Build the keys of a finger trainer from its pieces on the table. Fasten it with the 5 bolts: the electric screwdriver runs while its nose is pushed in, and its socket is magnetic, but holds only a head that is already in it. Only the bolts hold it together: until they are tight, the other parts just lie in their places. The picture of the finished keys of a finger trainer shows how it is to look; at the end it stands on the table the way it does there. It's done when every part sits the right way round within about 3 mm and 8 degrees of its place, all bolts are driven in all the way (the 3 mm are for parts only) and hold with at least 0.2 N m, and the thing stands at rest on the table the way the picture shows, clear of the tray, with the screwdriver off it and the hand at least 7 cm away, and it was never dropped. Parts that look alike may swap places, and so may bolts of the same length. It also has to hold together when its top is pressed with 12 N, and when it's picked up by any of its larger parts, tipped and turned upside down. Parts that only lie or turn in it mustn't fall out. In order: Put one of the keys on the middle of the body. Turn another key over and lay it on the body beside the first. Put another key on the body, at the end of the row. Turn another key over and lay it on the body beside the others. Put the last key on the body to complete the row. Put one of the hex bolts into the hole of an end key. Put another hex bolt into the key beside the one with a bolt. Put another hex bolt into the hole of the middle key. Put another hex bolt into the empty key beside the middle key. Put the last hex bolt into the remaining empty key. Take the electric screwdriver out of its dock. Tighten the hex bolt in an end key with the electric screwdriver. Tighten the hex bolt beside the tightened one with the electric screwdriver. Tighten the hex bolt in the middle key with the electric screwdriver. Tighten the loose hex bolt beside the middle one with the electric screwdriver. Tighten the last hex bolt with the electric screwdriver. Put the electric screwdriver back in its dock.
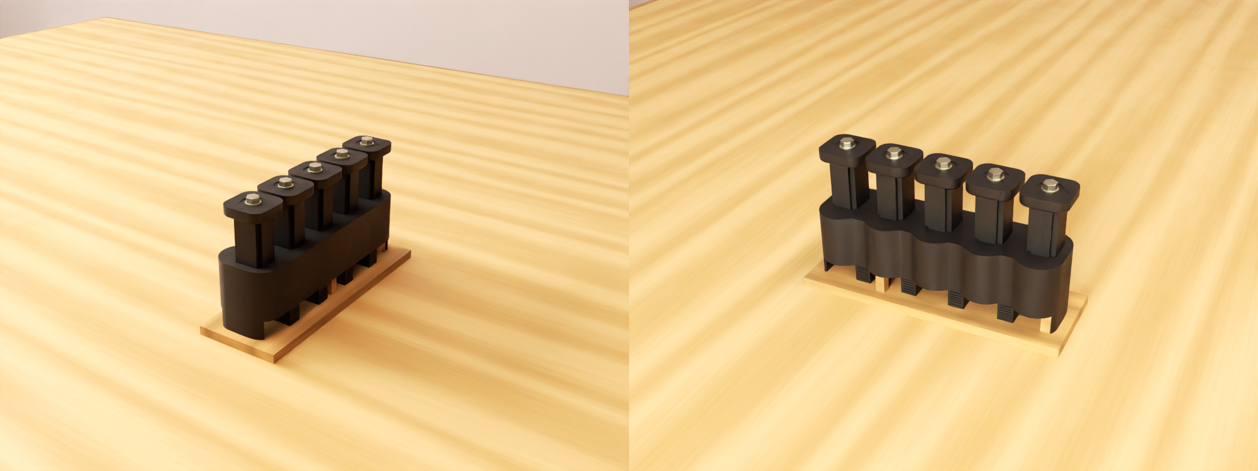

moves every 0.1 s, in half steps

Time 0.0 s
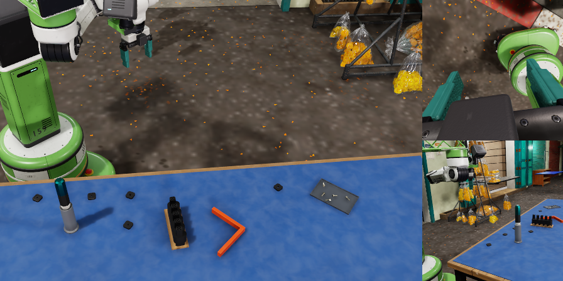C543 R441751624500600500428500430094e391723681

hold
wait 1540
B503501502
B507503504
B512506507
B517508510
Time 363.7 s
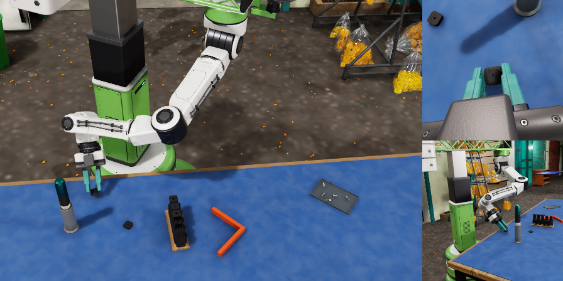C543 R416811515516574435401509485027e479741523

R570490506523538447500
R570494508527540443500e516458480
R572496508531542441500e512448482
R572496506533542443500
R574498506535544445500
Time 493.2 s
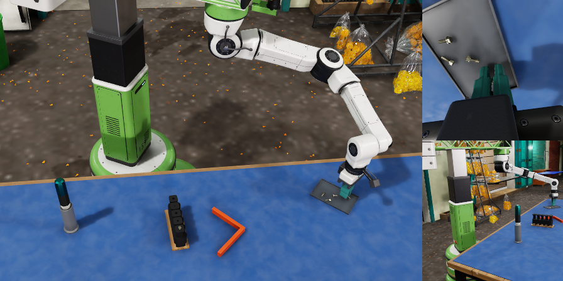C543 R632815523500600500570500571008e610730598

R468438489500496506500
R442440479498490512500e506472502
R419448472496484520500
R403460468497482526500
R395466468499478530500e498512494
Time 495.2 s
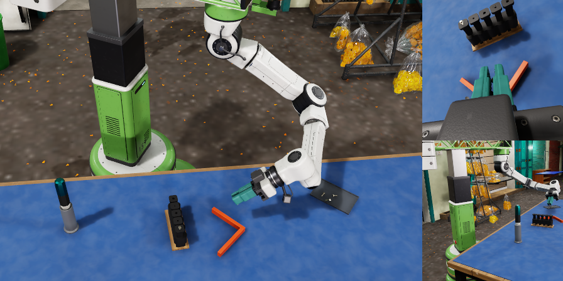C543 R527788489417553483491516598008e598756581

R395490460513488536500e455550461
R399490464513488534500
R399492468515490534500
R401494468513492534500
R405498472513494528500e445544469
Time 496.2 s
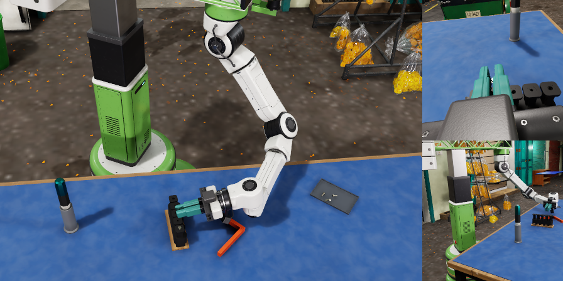C543 R486788476404520480478493597008e573776564

R496516498
R500512500
R502506502
R502504502
hold
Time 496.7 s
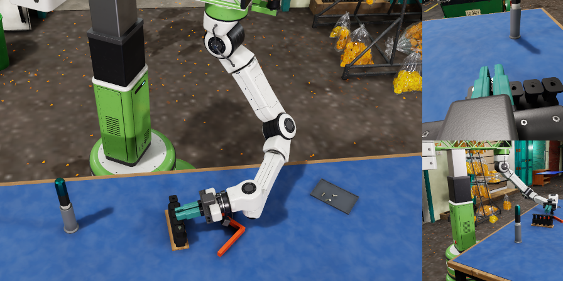C543 R486790476404520480478493597008e572777565

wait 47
R500502500
R500506500
R500508498498500500500
R500508498
R500506500
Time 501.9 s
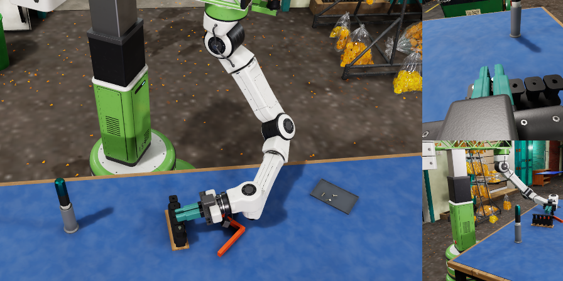C543 R486792475404520480478494597008e571778565

R498504500
hold
R496500498
R498500498
hold
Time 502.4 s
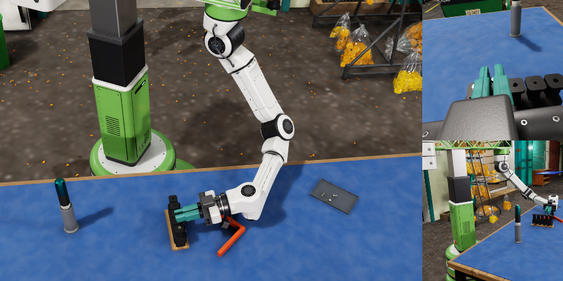C543 R485793475404520480478494597008e571778564

R502502500
R502502502
hold
hold
R498498502
R498498500
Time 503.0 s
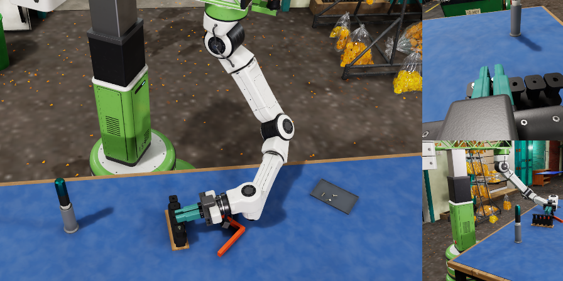C543 R485793475404520480478494597008e571778565

hold
R500502500
R500502500
hold
hold
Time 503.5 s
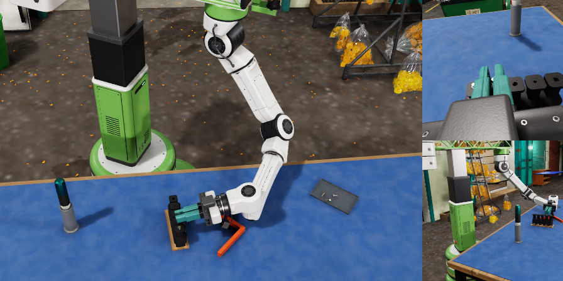C543 R485793475404520480478494597008e571778565

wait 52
R500500500
R502504500
R502506500
R500504500
R498502500500500498515
R498500500500500498508
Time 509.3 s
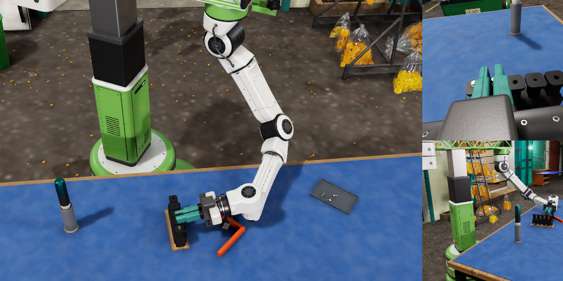C543 R486794475404520480478494597008e570779565

R500500500
hold
hold
hold
hold
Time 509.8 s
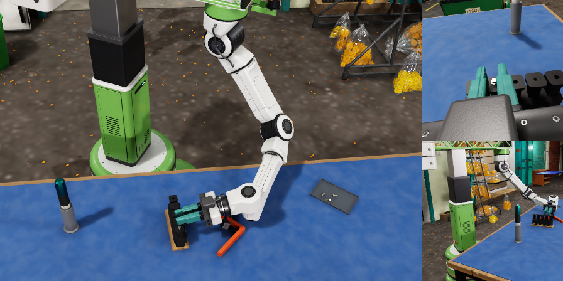C543 R486794475404521480478494597016e570778565

hold
hold
hold
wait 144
R500488500e510494498
R502468502
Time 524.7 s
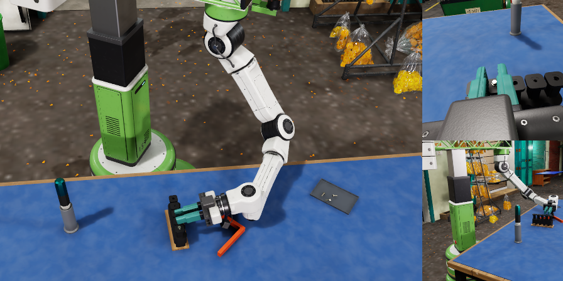C543 R486793475404521480478494597016e571778565

R518454510502500496500
R552456521504500486500e558456515
R585470532505500474500
R601488538507500460500e593410522
R607498540511502450500
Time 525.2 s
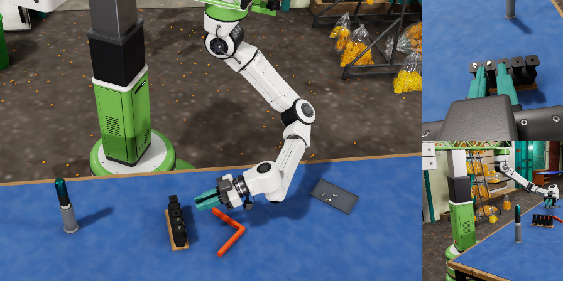C543 R504785482412543481476495597016e587765569

R611502540513502446500
R611504540513502444500e570372506
R611508538513502442500
R613510536513502442500
R611512536513502442500e528382497
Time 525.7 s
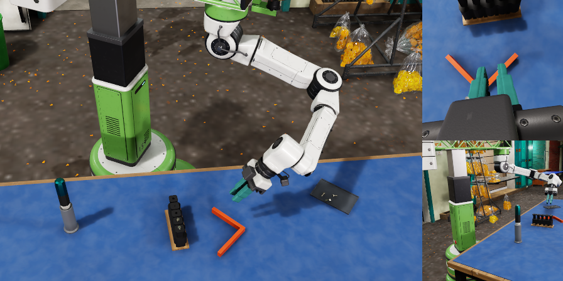C543 R530787491440579487475496597016e604733571

R613512538513502442500
R615512539515502442500e510392494
R617514537515502444500
R615512535513502444500e496412486
R615512535513502442500
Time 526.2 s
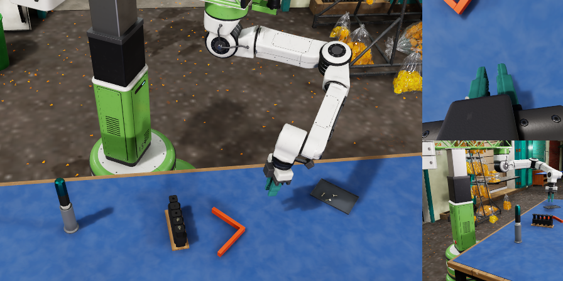C543 R564791502493600499474499597016e607707570

R615508535515502442500
R615510537515502442500e481442472
R615514537515502442500
R613514538515502442500
R611514538515502442500e479482460
